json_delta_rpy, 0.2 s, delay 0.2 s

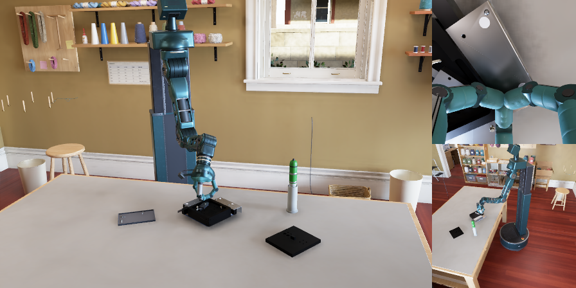R 529 17 805, 0 1 -100, -84 54 0, 0, tips 0 -8 136, 7 4 135, -6 3 136. Base. Camera 2050 -327 1548, -92 24 -30, 26 96 -3

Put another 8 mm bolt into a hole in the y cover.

{"arm": {"position": {"x": -0.3, "y": -0.1, "z": 3.7}}}
